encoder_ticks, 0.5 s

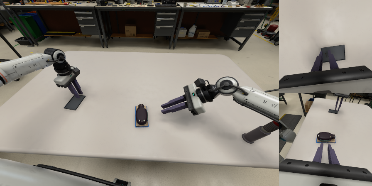R joints 69 45 -81 93 -65 55 -62, 464 -43 97, -6 74 -67, 100 9 0, 20. L joints 75 61 -84 68 -94 81 -81, 508 483 38, -1 0 -100, -100 -2 1, 22. Torso joints 325. Base. Head 12 47. Camera 148 16 533, 67 14 -73, 20 -98 0
2828,2554,1121,3111,1314,2672,1344,20,2898,2739,1095,2825,975,2969,1125,22,325,0,0,2048,2183,2585

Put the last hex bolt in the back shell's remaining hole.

2828,2554,1121,3111,1314,2672,1344,20,2898,2739,1095,2826,975,2969,1126,12,325,0,0,2048,2182,2585
